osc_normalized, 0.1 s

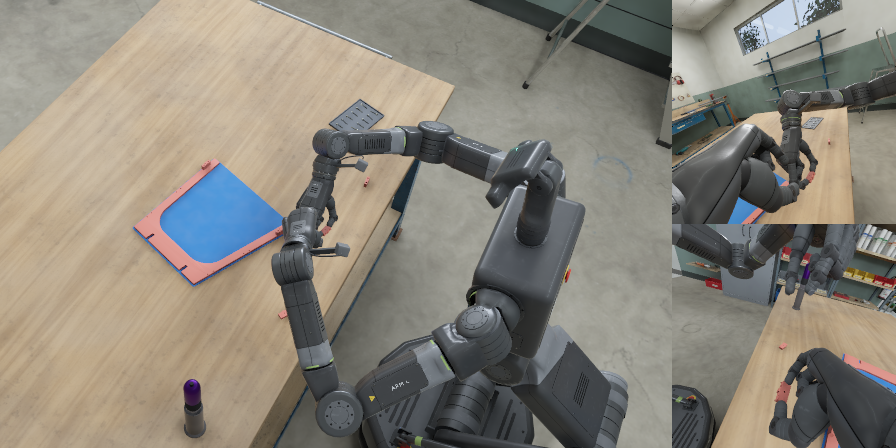R 493 26 95, -38 13 -92, 18 98 6, 13, tips 17 27 106, 17 66 108, 6 45 63, -10 43 56, -22 41 51. L 482 119 228, -12 -53 -84, -57 73 -38, 17, tips 15 -23 125, 15 -66 125, 6 -43 74, -10 -40 66, -22 -39 60. Base. Camera 157 1080 1631, 17 -57 -80, -89 -43 12

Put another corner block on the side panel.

[0.000, -0.014, 0.056, 0.003, 0.104, -0.136, 1.00, 0.000, 0.000, 0.000, 0.000, 0.000, 0.000, 0.000, 0.000, 0.000, 0.000, 0.000, 0.000, 0.000, 0.000, 0.000, 0.021, -0.117, 0.019, -0.024, -0.004, -0.013, 0.78, 0.001, 0.045, -0.006, 0.001, 0.016, -0.007, 0.000, 0.000, 0.000, 0.000, 0.000, 0.000, 0.000, 0.000, 0.000, 0.000, 0.000, 0.000]
